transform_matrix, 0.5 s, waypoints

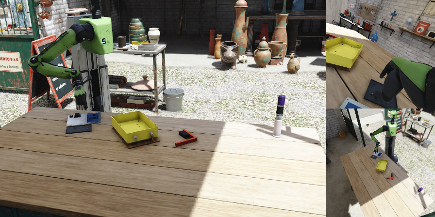R 408 -388 877, 29 2 -96, 77 -60 23, 26, tips 15 18 124, 15 75 125, 6 43 74, -10 41 66. Base. Camera 2070 -1386 1590, -66 66 -37, 71 70 -3
matrix: 0.568 0.768 0.295 0.408 0.800 -0.599 0.018 -0.388 0.190 0.226 -0.955 0.877; gripper: 0.026; thumb: 0.015 0.018 0.124; index: 0.015 0.075 0.125; middle: 0.006 0.043 0.074; ring: -0.010 0.041 0.066
base: 0.000 0.000 0.000

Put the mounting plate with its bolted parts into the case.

matrix: 0.474 0.809 0.347 0.434 0.857 -0.514 0.028 -0.394 0.201 0.284 -0.937 0.904; ring: -0.010 0.041 0.065
base: 0.000 0.000 -0.072
